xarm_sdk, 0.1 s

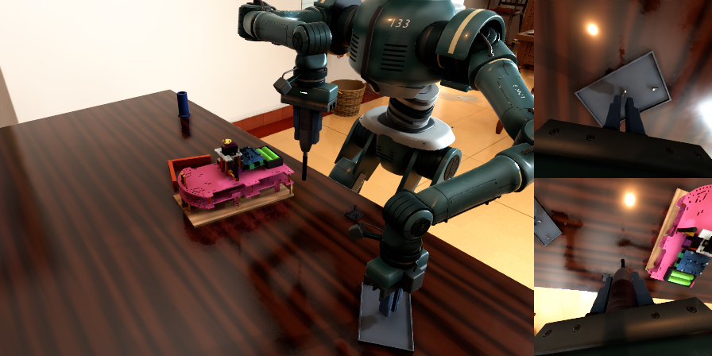R 434 84 239, 0 0 -100, 34 -94 0, 31. L 509 405 30, 0 0 -100, -100 5 0, 9. Base. Camera 1024 696 634, -53 -68 -51, -79 62 0
right.set_servo_cartesian([434.2, 83.7, 239.4, -179.9, -0.3, 20.1])
right.set_gripper_position(243)
left.set_servo_cartesian([509.2, 404.9, 29.8, 179.7, 0.2, -93.0])
left.set_gripper_position(72)
base.move(0.0, 0.0, 0.0)

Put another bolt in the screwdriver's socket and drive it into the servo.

right.set_servo_cartesian([434.0, 83.6, 240.3, -179.9, -0.3, 20.1])
right.set_gripper_position(2)
left.set_servo_cartesian([509.2, 404.9, 17.8, 179.7, 0.2, -93.5])
left.set_gripper_position(74)
